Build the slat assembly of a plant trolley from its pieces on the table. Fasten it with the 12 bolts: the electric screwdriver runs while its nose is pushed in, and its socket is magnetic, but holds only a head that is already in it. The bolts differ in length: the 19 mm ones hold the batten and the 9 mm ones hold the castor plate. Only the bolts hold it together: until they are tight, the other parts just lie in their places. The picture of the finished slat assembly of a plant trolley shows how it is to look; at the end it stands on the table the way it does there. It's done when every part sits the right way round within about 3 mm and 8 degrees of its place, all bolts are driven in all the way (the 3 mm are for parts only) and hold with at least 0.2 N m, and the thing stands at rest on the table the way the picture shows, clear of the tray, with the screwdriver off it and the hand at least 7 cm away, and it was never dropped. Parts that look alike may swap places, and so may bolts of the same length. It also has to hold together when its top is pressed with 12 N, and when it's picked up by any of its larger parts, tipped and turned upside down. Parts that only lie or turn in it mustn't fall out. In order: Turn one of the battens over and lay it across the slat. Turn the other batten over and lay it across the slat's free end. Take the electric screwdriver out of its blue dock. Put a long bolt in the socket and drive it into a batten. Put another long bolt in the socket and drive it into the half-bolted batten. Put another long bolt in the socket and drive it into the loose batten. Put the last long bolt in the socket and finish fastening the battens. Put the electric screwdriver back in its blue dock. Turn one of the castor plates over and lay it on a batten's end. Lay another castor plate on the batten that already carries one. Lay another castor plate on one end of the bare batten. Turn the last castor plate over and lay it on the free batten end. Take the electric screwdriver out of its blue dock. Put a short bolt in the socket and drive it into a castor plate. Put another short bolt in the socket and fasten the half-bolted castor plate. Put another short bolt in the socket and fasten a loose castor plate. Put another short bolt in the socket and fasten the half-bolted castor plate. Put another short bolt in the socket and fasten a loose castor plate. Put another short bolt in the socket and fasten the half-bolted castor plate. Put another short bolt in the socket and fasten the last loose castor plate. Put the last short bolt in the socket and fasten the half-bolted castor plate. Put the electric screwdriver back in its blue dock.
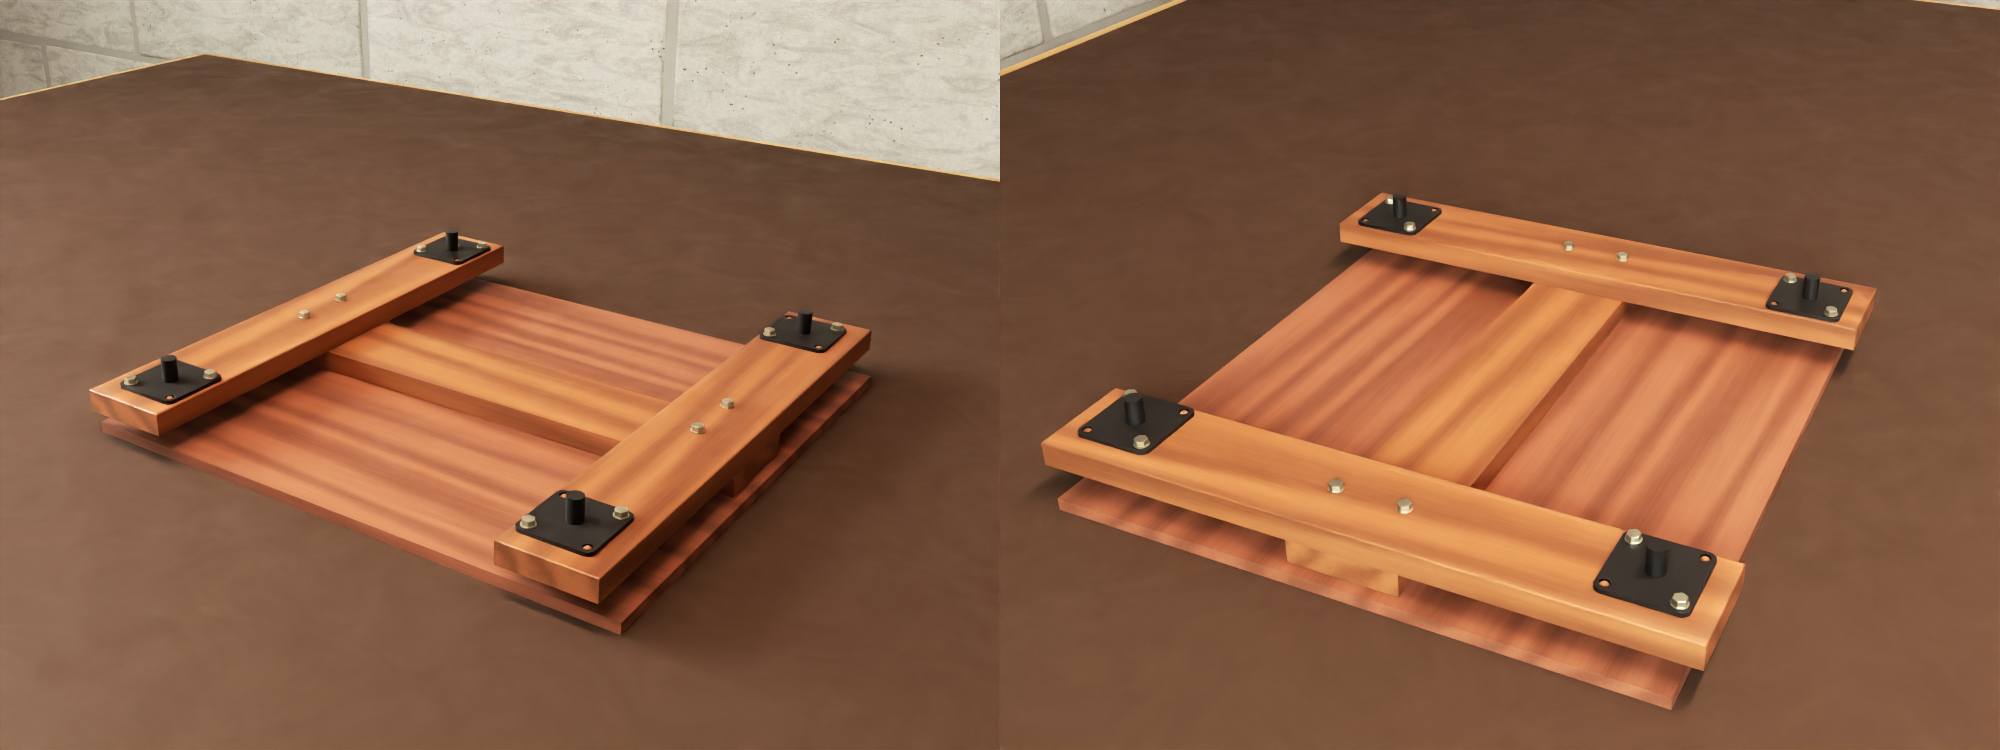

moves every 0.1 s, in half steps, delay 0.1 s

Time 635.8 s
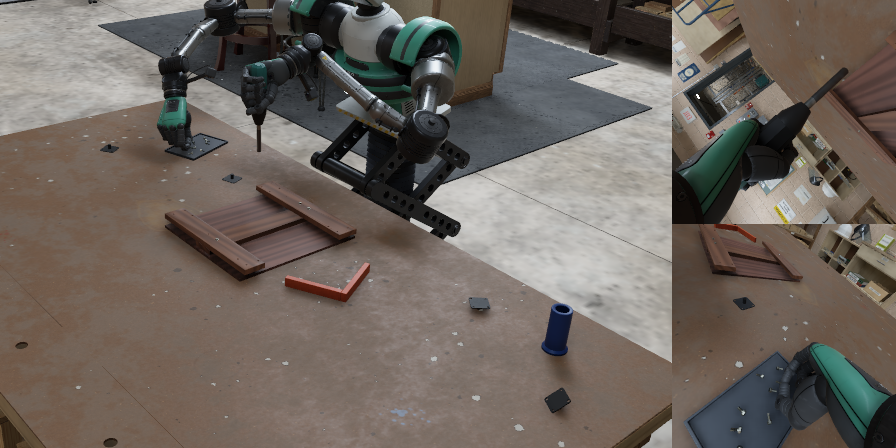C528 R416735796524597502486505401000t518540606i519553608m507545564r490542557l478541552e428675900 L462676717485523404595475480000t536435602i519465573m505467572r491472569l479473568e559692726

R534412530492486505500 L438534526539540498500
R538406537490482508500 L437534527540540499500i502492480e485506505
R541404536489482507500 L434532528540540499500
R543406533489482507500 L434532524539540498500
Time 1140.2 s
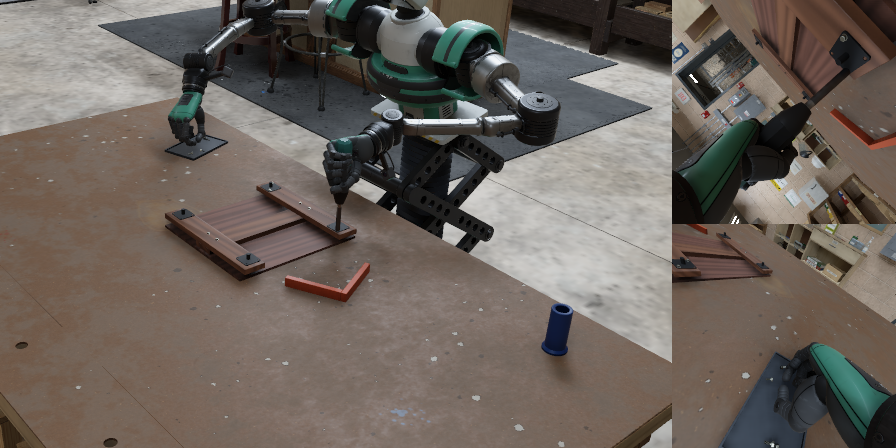C528 R421734798521597490455501411000t517536607i518558608m507543574r490540566l478539560e455675901 L512695665494511401598481492000t536435602i520465572m506466572r491471569l479472568e621676721

hold
L502510501
hold
L502512501
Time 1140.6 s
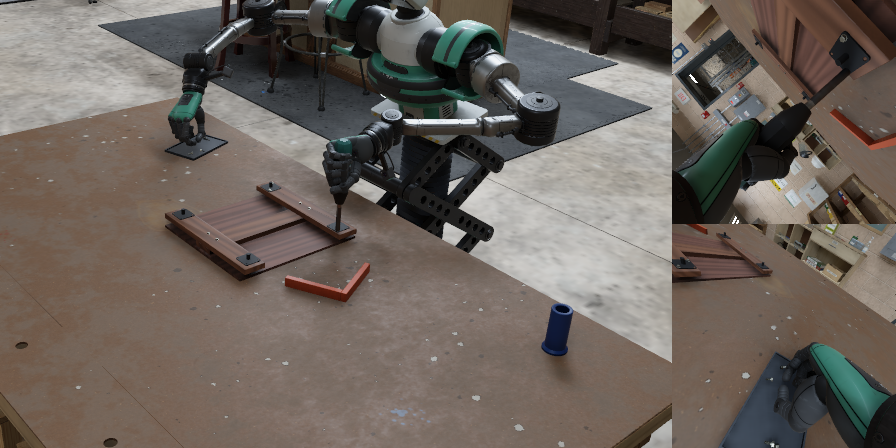C528 R421734798521597490455501411000t517536607i518558608m507543574r490540566l478539560e455675901 L512695665494511401598480492000t536435602i520465572m505466572r491471569l479472568e621676721

R504502498 Lm500490483
R510504492e499494495
R515508486
R517508483500502500500
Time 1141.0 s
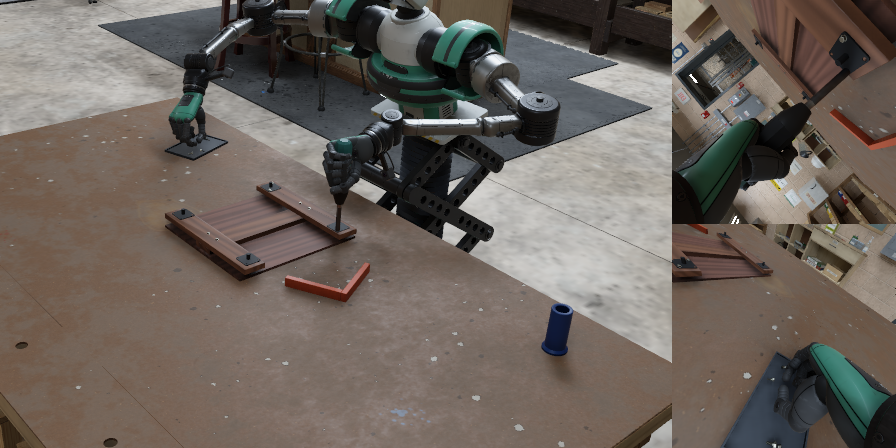C528 R422735798521597490454501411000t517536607i518558608m507543574r490540566l478539560e455675901 L512695665495511401598480493000t536435602i520465572m505466572r491471569l479473568e621676721

R518514485
R509512489
R503514495
R499514497
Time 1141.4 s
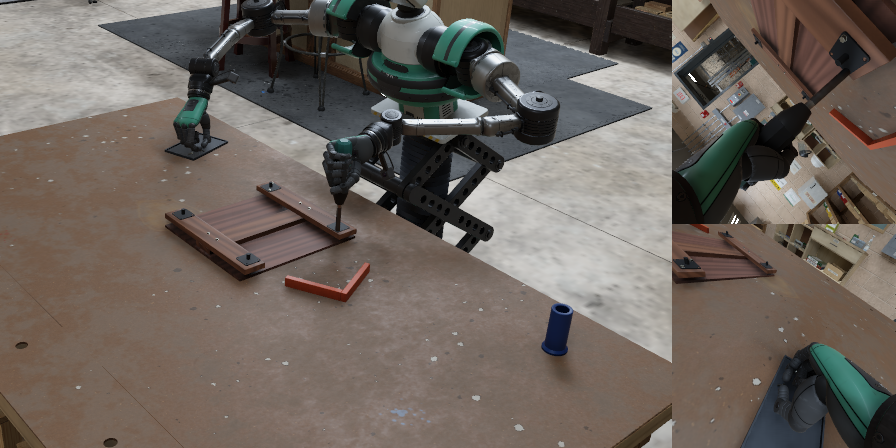C528 R425737795521597490454501411000t517536607i518558608m507543574r490540566l478539560e454675899 L512695665495511401598480493000t536435602i520465572m505466572r491471569l479472568e621676721

R498512499
Lm501490483
hold
L499514502
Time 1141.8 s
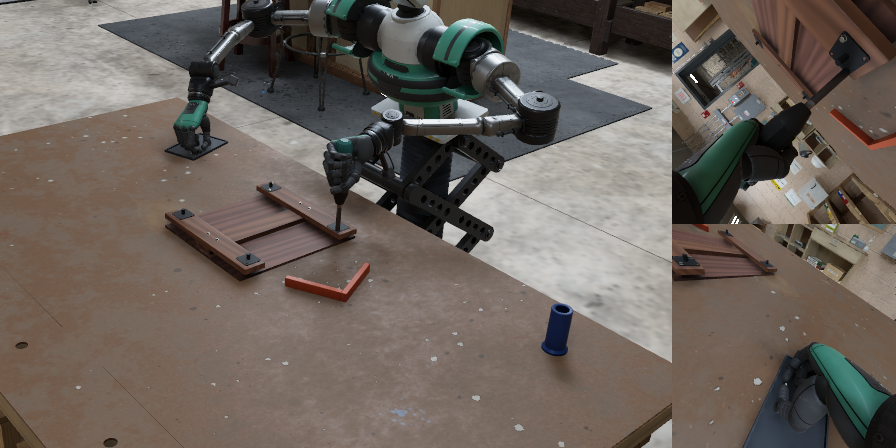C528 R425739795521597490454501411000t518537606i519557608m507543574r490540566l478539560e454675899 L513695665495511401598481493000t536435602i520465572m505466572r491471569l479472568e621676721

hold
hold
hold
Lm500490483
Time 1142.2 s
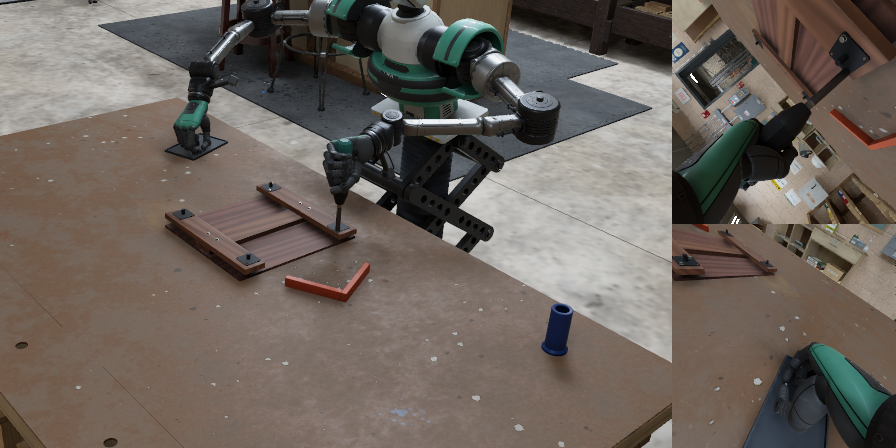C528 R425739795521597490454501411000t518537606i519557608m507543574r490540566l478539560e454675899 L513695665495511401598481492000t536435602i520465572m506466572r491471569l479472568e621676721

Lt498493496r498489481
Rt500501501i500497501
Rt500503501i500496501
Ri501495500 Ll499487479
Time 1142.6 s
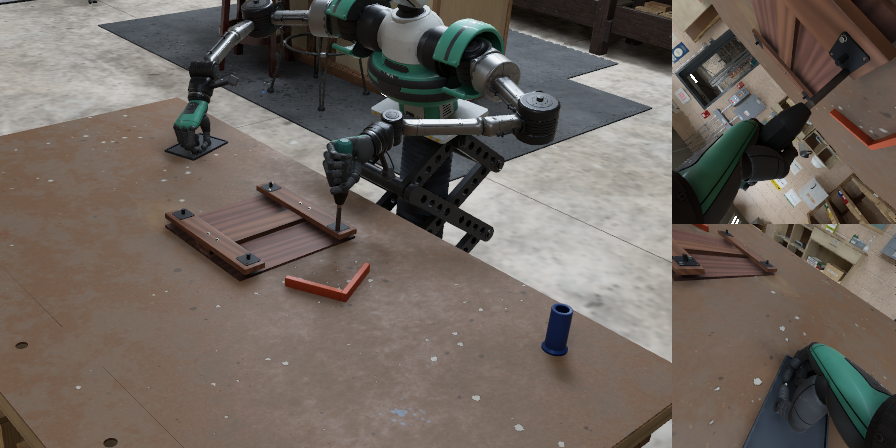C528 R425739795521597490454501411000t518537606i519557608m507543574r490540566l478539560e454675899 L513695665494511401598481492000t537435602i520465572m506466572r491471569l479472568e621676721

Rt500500499i500499499
R500506500t500503498i500497498m500500498r500500498l501501498
Ri500497498m500500497r500500497
Rm500500497l501500497
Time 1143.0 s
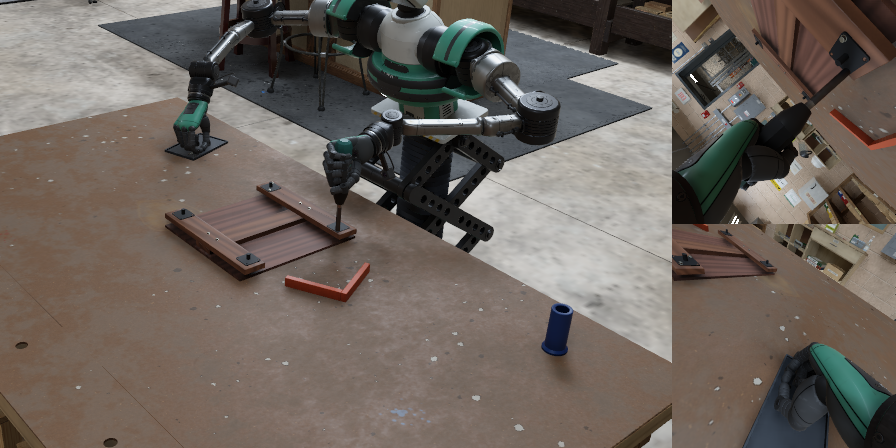C528 R425739795521597490454501411000t518539605i519553607m507544573r490540565l479539559e454675899 L512695665495511401598481492000t537435602i520465572m506466572r491471569l479472568e621676721

Rm500500497r500500497l500500498 Lt497493496
Rm500500497r500500497l500500498 Lm499490483r499489481
Rm500500497r500500497l500500498
Rm500500497r500500497l500501498
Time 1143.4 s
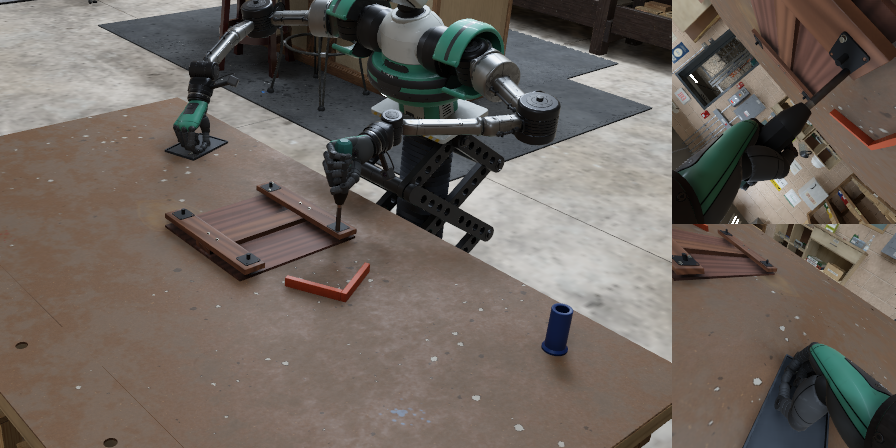C528 R425739794521597490454501411000t518540605i519553607m507544569r490540562l479540556e454675899 L512695665494511401598481492000t537435602i520465572m505466572r491471569l479472568e621676721

Rm500500497r500501498l500501498 Ll498487479
Rr500501498l500501498
Rm500501498
Rr500501499 Lm500490482
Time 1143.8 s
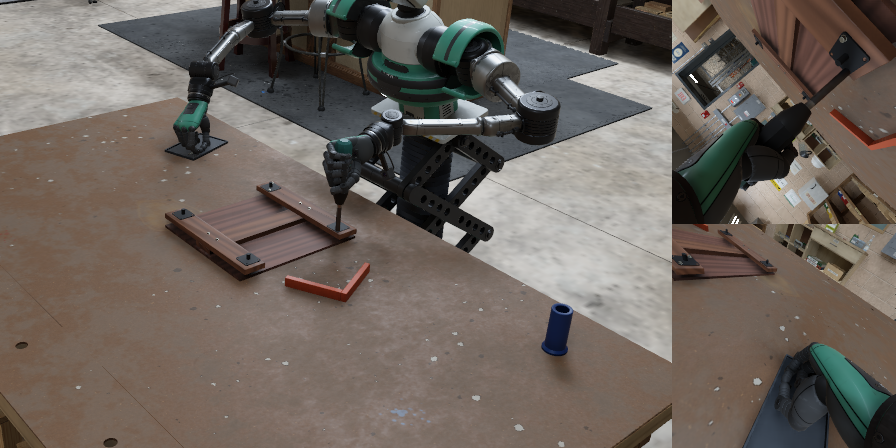C528 R425739794521597490454501411000t518540605i519553607m507544565r490541559l479541553e454675899 L512695665494511401598481492000t537435602i520465572m505466572r491471569l479472568e621676721

hold
R499498502 L501512498502500497500
R502492501 L500508496504500498500
R500478500r499501499 L500506493507502497500
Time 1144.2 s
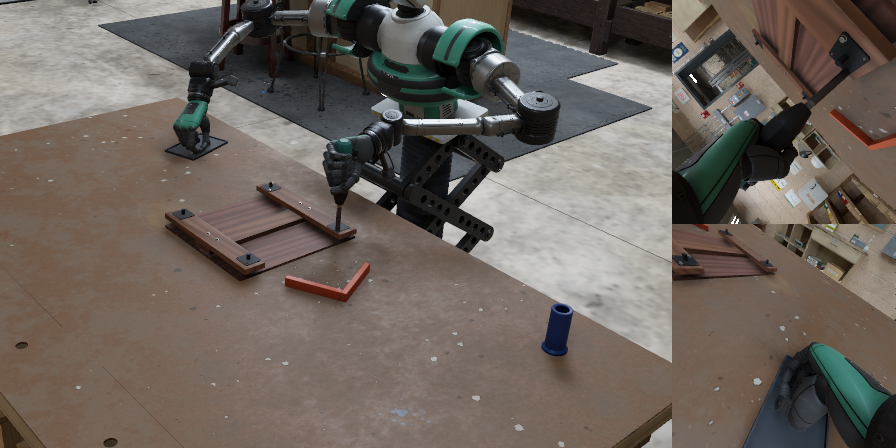C528 R425739795521597490454501411000t518540605i519553607m507545564r490542558l479541553e454675899 L512696665495512401598480492000t537435602i520465572m505466572r491471569l479473568e621676721

R500468500 L499506490507502497500
R500466500 L499508486509500496500
R500470500 L499510483512500496500m501490483
R499480497 L498512480515502495500
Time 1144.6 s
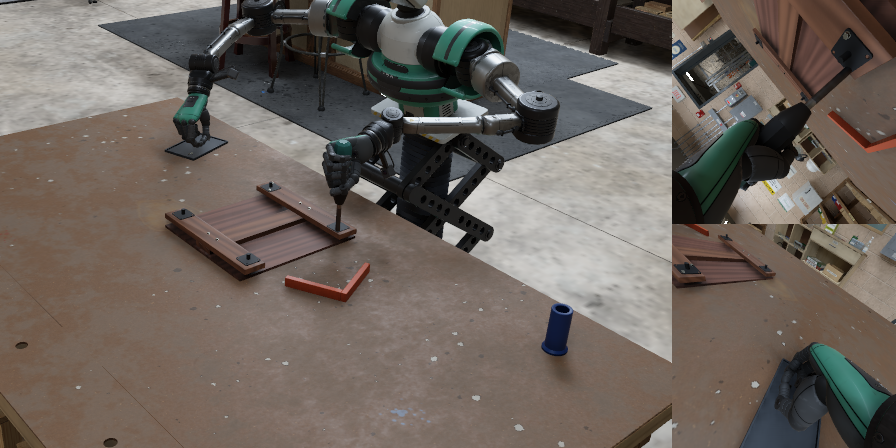C528 R425734795521597490454501411000t518540605i519553607m507545564r490542557l478541553e455674900 L512696662495518402598480491000t537435602i520465572m505466572r491471569l479472568e620675721

R501492498 L497510477515502495500r499489480
R501498498 L497512477515502495500
L498512480515502495500
R500500500 L497512482515500495500
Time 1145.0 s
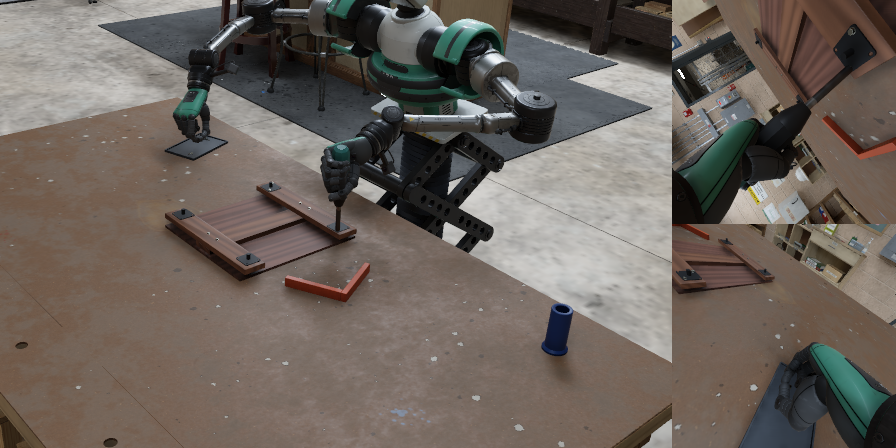C528 R425731795521597490454501411000t518540605i519553607m507545564r490542557l478541553e455673900 L511698658495529405597479489000t537435602i520465572m506466572r491471569l479472568e618675720

L497510482515500495500m500490483
L498508485514502497500
L497506486513502498500
L498502487511502497500
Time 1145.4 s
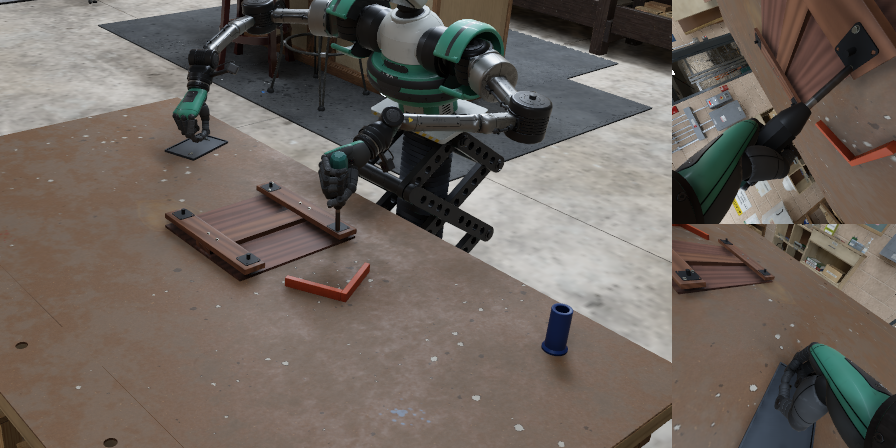C528 R425731795521597490454501411000t518540605i519553607m507545564r490542557l478541553e455673900 L511701655496540409597478486000t537435602i520465572m506466572r491471569l479472568e615674719

L500498488511500497500m499490483r499489481
L500490488511500497500
L497486489513502498500
L497486493510502499500l499487479
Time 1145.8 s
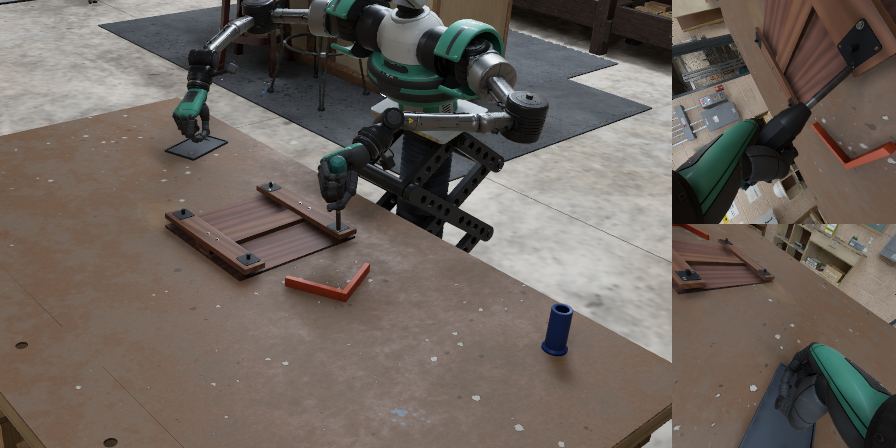C528 R425731794521597490454501411000t518540605i519553607m507545564r490542557l478541553e455673900 L511702652497548412596478485000t537435602i520465572m505466572r491471569l479472568e613674718

hold
hold
hold
hold
hold
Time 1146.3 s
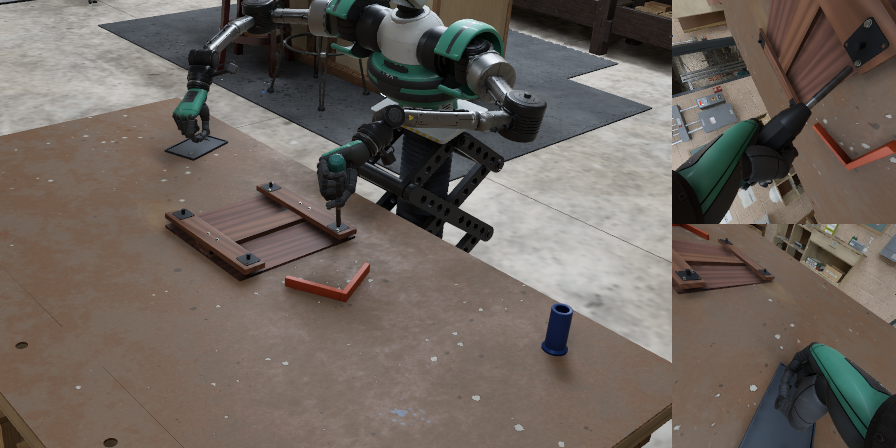C528 R425731795521597490454501411000t518540605i519553607m507545564r490542557l478541553e455673900 L510700651496551414596478483000t537435602i520465572m505466572r491471569l479472568e611673718

Ll498487480
hold
hold
Lm500490483
hold
hold
hold
hold
hold
hold
hold
hold
hold
hold
Lr498489481
hold
hold
hold
hold
Lr499489481
hold
hold
hold
hold
hold
Li501491479l498487479
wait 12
Rt501502500
hold
hold
Ri501497498
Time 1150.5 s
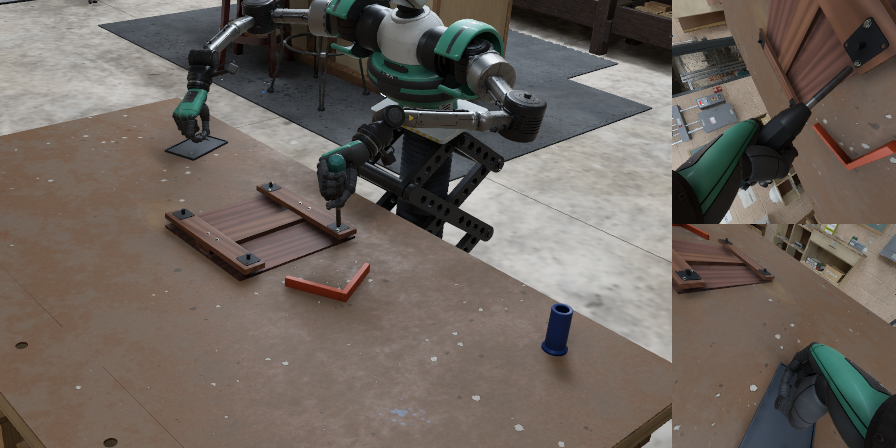C528 R425731795521597490454501411000t518540606i519553607m507545564r490542557l478541553e455673900 L510700651496551414596478483000t537435602i519465572m505466572r491471569l479472568e611674718

Rt500502499
hold
R505498499499496502500
R510498495495492504500 Li502492479m501490483
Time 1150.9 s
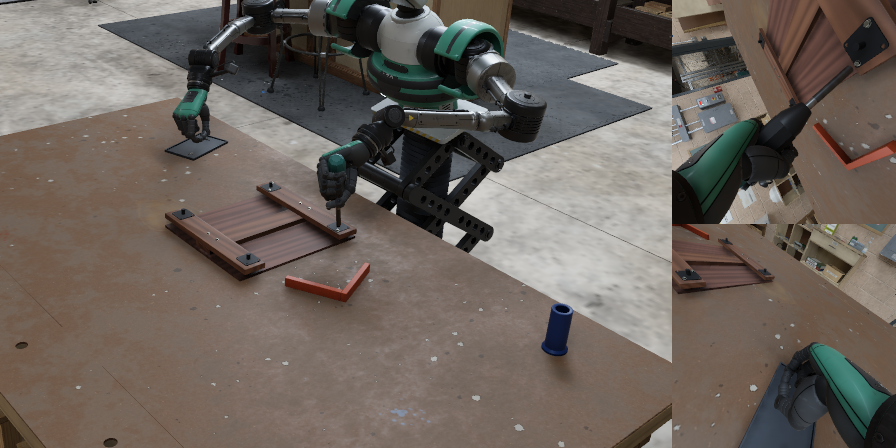C528 R425731795521597490454501411000t518540606i520553607m507545564r490542557l478541553e455673900 L510700651496551414596478483000t537435602i519465572m505466572r491471569l479472568e611674718

R516496489494486506500
R520496486491482507500
R524494484490480508500
R524494484490482508500
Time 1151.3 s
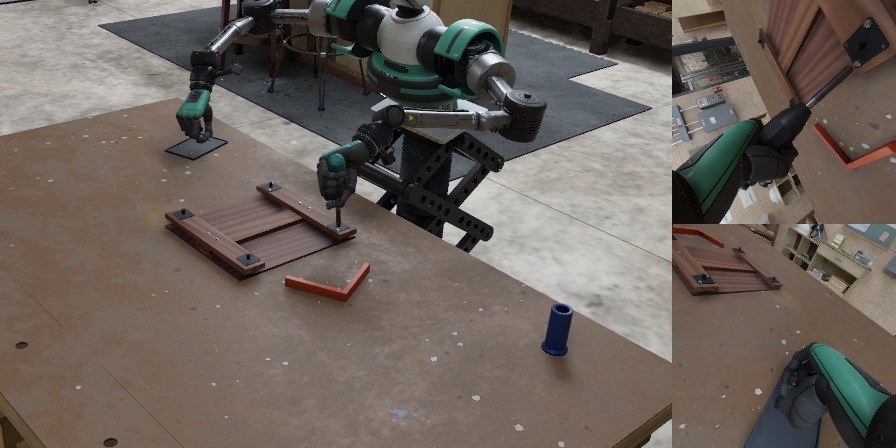C528 R428730792518598488462496408000t518540606i520553607m507545564r490542557l478541553e455674900 L510700651496551414596478483000t537435602i520465572m506466572r491471569l479472568e611674718

R524492484490480508500 Lm500490483
R523494486491480507500
R523494486490480505500
R523494486489480507500
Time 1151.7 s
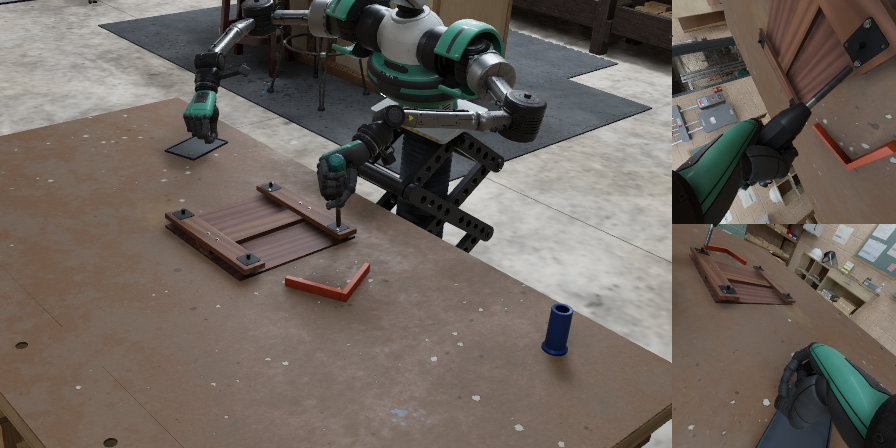C528 R432729789515598484476488404000t518540606i520553607m507545564r490542557l478541553e455675900 L510700651496551414596478483000t537435602i520465572m506466572r491471569l479472568e611674718

R523494488490480508500 Lm499490483
R523492488490480508500e498498496
R523494486491480507500
R523494486491480507500
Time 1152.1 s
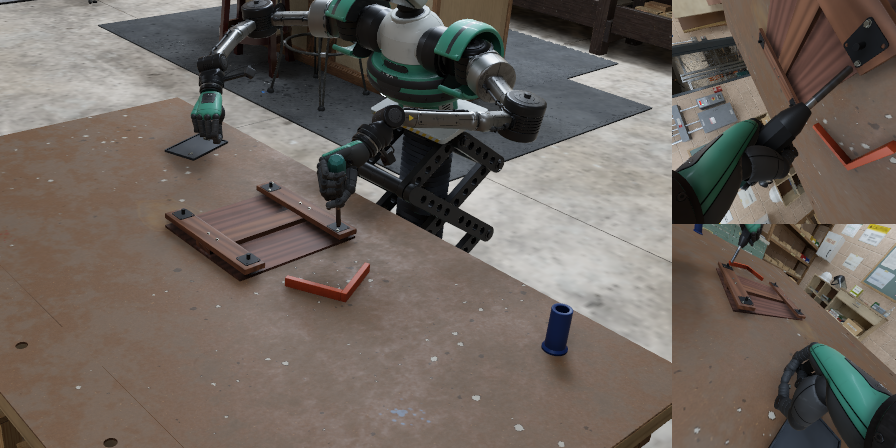C528 R437728786512597480489481402000t518540606i520553607m507545564r490542557l478541553e455676899 L510700651496551414596478483000t537435602i520465572m505466572r491471569l479472568e611674718

R523496486489480507500
R524496487489482507500 L501496503
R523494486490482508500 Ll499487479
R521494485491480507500
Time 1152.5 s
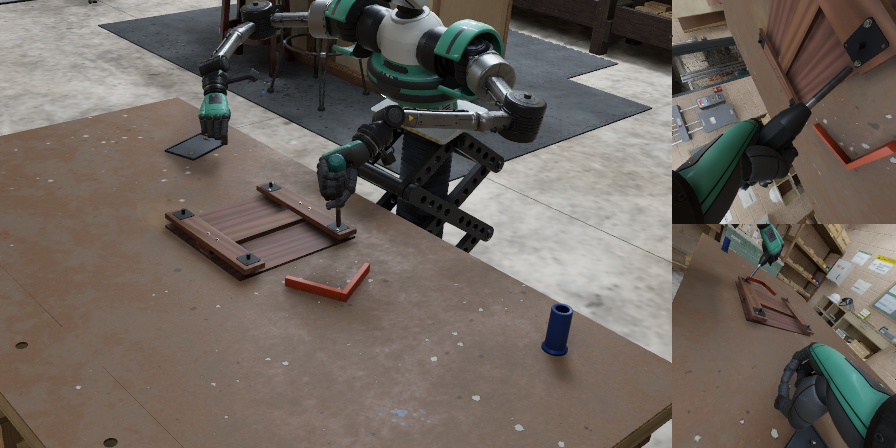C528 R442727782510596474506473404000t518540606i520553607m507545564r490542557l478541553e454677898 L510700651496551414596478483000t537435602i520465572m505466572r491471569l479472568e612674718

R521494485491480507500
R523494486490480508500
R524494487490480508500 Ll498487479
R524492487489480507500
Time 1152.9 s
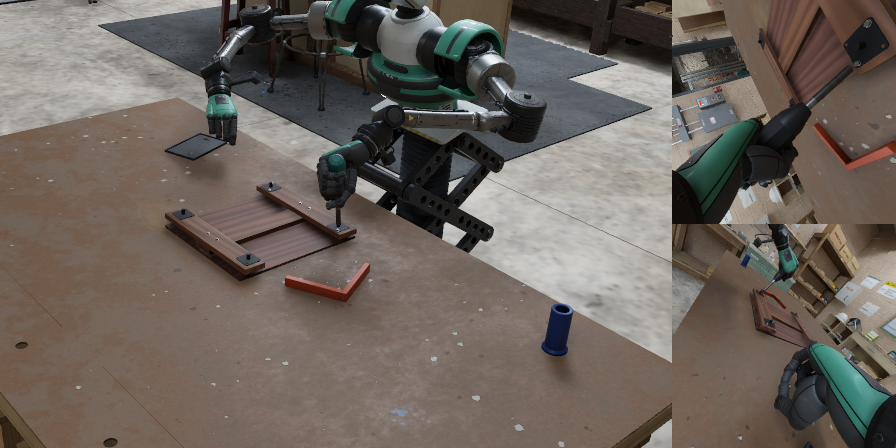C528 R446727778509595469522468408000t518540606i520553607m507545564r490542557l478541553e454679896 L510700651496551414596478483000t537435602i520465572m505466572r491471569l479472568e611674718

R523494486490480505500
R523492486491480507500 L501496503m500490483
R523492486490480508500 L499482506
R523492488490480508500 L493466512503502502500
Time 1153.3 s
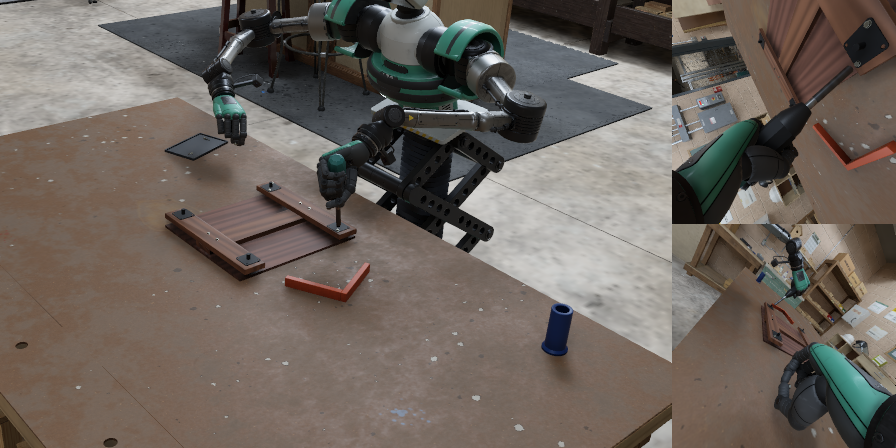C528 R451725775509593464537463414000t518540606i520553607m507545564r490542557l478541553e454682893 L510700651496551414596478483000t537435602i520465572m505466572r491471569l479472568e612674718

R523494488490480508500 L472468535510512503500
R520496486491480507500 L450488561516520505500
R520496486491480507500e497506482 L437502574519524504500t497492495
R520496486489480507500 L436502576519524504500
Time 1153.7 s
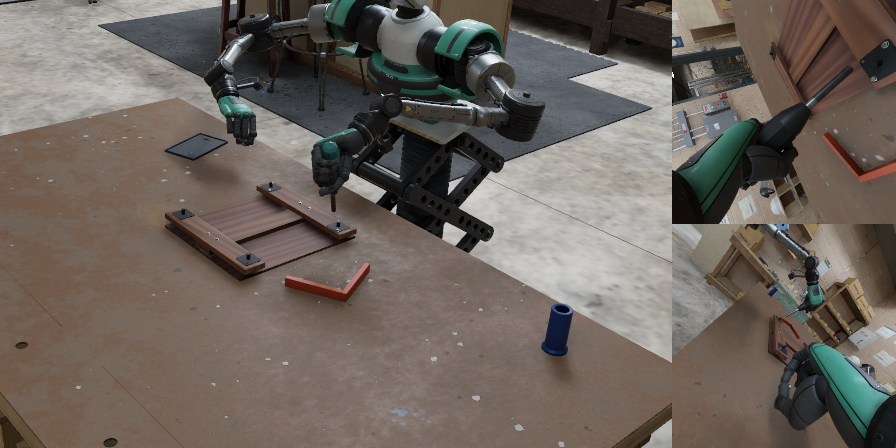C528 R456724772509591459551460424000t518540606i520553607m507545564r490542557l478541553e453684890 L504696658489555417595481475000t537435602i520465572m505466572r491471569l479472568e609673717

R523494486490480508500 L436498576517526506500
R522494487490480508500 L436498576517526506500e468500495
R520492486490480508500 L437500574517526506500
R521494485491480507500 L436500576519526504500
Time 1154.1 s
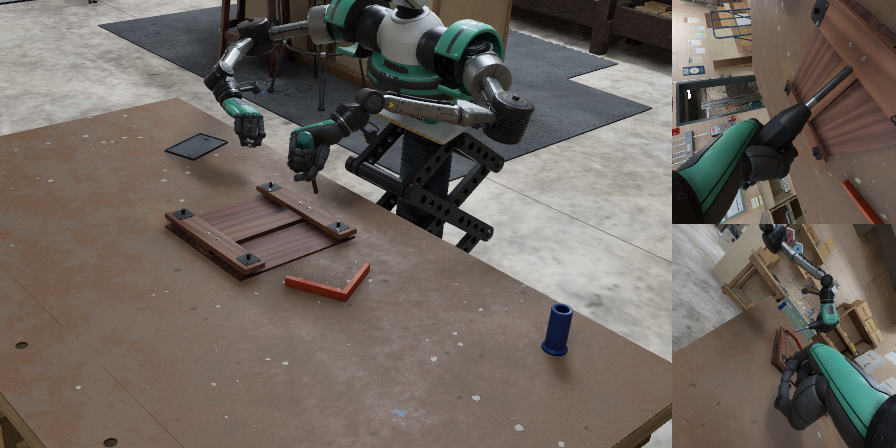C528 R460723769510589455562459433000t518540606i520553607m507545564r490542557l478541553e453686886 L491697672474562426590488458000t537435602i520465572m505466572r491471569l479472568e603674716

R524494484491480507500 L438500577520526505500
R524494487490482508500 L438498577519526507500
R523494486490482508500 L437498574517526506500
R521496485490480508500 L437500574519526504500
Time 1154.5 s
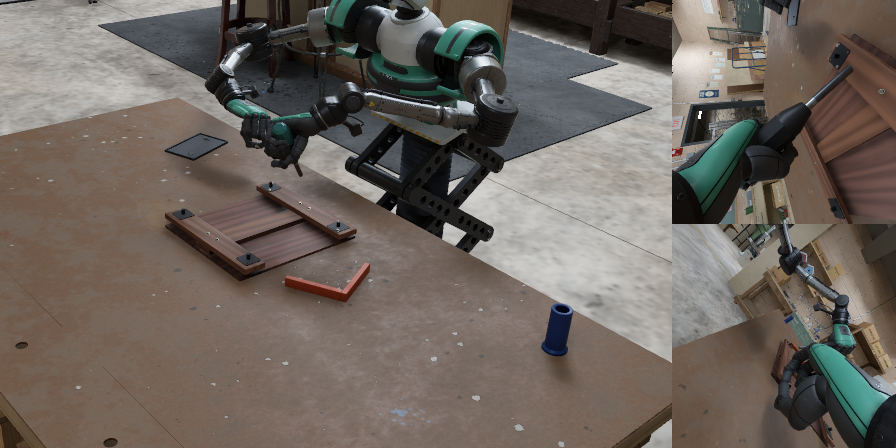C528 R465722765513586450574458448000t518540606i520553607m507545564r490542557l478541553e453689881 L475698690457570443579499439000t537435602i520465572m505466572r491471569l479472568e594676716

R521496485490480508500e500502472 L438502577519526504500e444510508
R520494486491480507500 L437500579517526506500i501491479
R519492488491480507500 L435498578517526506500
R519494488491480507500 L435500573517524506500
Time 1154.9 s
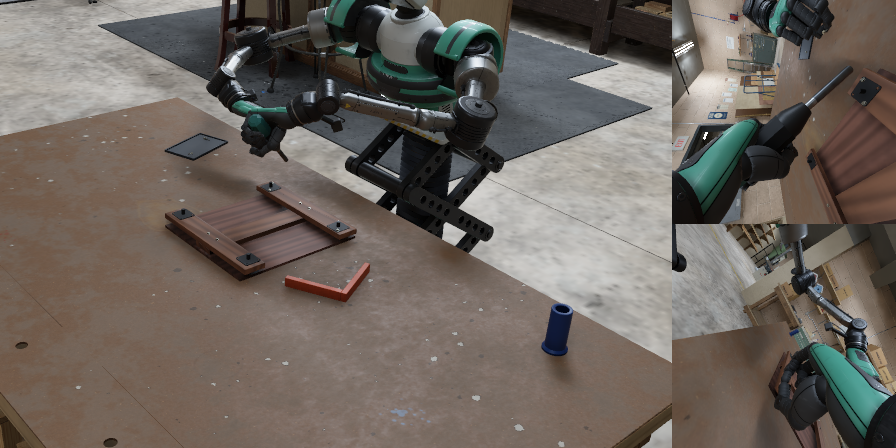C528 R469721762515583446583460462000t518540606i520553607m507545564r490542557l478541553e453690876 L461699706446574461567510426000t537435602i520465572m505466572r491471569l479472568e582679718

R512490484491484507500 L436502569517524506500
R507486481492488505500 L439504566516524505500e432510527
R499484478 L451502555512520503500
R493478477499498502500 L467500539510514503500
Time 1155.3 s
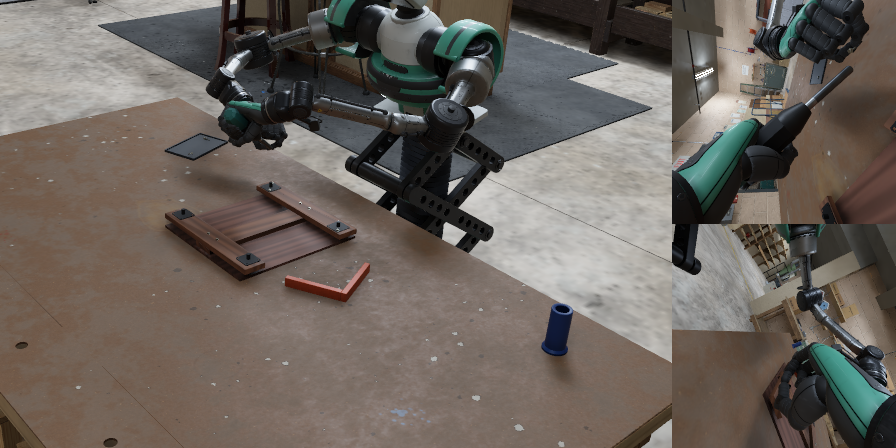C528 R472719758519580443589462475000t518540606i520553607m507545564r490542557l478541553e453691870 L447700722437575480552521417000t537435602i519465572m505466572r491471569l479472568e568683723

R493482484 L482500522
R497492493 L495498509503502499500
hold
hold
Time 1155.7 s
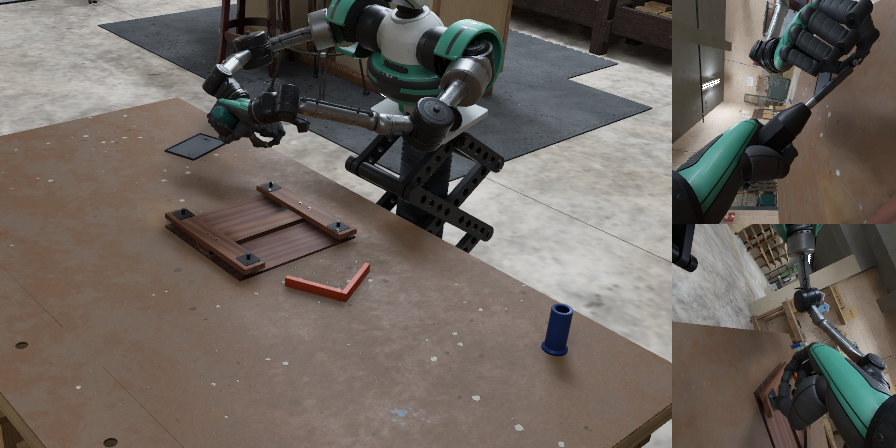C528 R471716755519580443589462476000t518540606i520553607m507545564r490542557l478541553e453690866 L441701727435575487546526415000t537435602i519465572m505466572r491471569l479472568e562684726

R501496503
hold
hold
L502498501499500497500m501490483
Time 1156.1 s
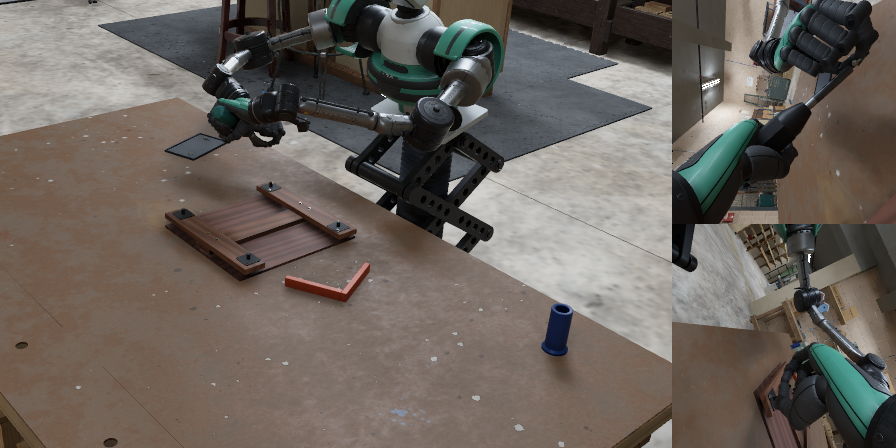C528 R470716755519580443589462476000t518540606i520553607m507545564r490542557l478541553e453690867 L441701727435575487546526415000t537435602i519465572m505466572r491471569l479472568e562684726

hold
L502496501i502492479
hold
hold
Lm500490483
hold
hold
hold
Lt497493496
hold
Lm499490483
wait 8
R500500500502502501500
